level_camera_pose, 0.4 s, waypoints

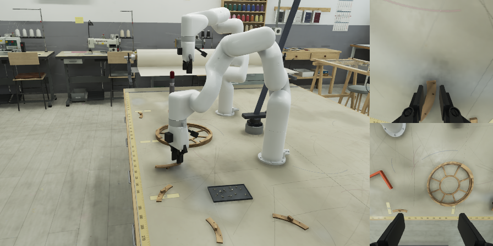R 20 306 1635, 0 100 0, 21 0 -98, 89. L -20 595 1161, 0 100 -1, 60 -1 -80, 29. Camera 645, 1 35 93, 100 -2 0
R505577659500600500521500402089 L495649540500600499560499420029

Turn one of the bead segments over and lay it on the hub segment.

L495653540500600499560499420029
